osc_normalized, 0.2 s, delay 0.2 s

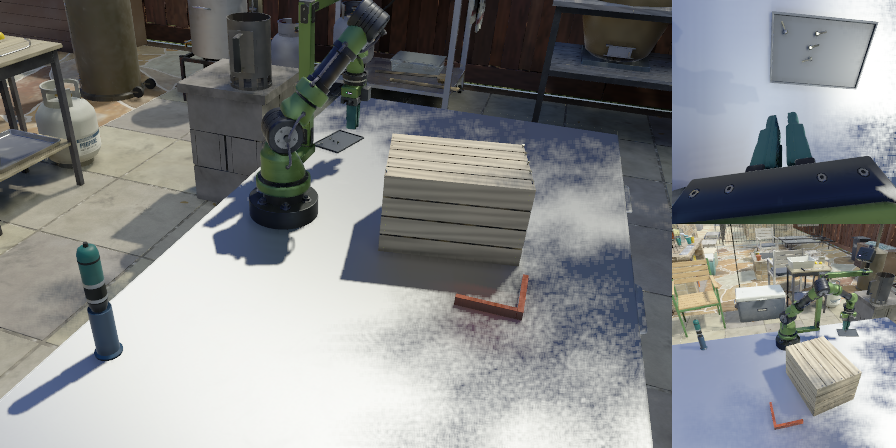R 41 400 96, 0 0 -100, -1 100 0, 12. Camera 542 -1176 745, -28 81 -51, 94 34 3

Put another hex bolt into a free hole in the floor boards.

[-0.212, 0.042, -0.114, 0.006, -0.001, 0.197, 0.74]
